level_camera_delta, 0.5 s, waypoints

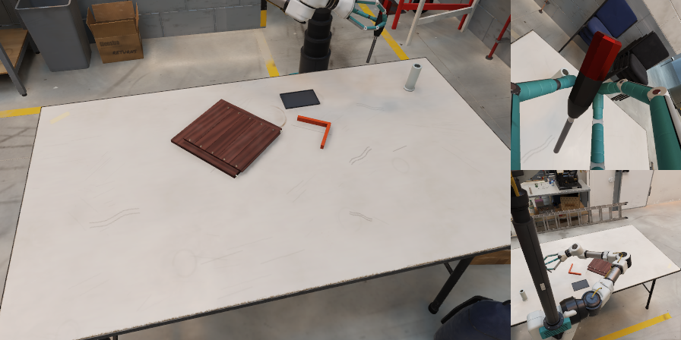R 463 696 1308, 91 40 7, 20 -31 -93, 19, tips 0 -35 199, 9 3 196, 0 3 198. Base. Camera 1783, 1 76 66, 100 -1 0

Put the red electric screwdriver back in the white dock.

R710537536556511457501t500537488i489480492m510472489 B500500500
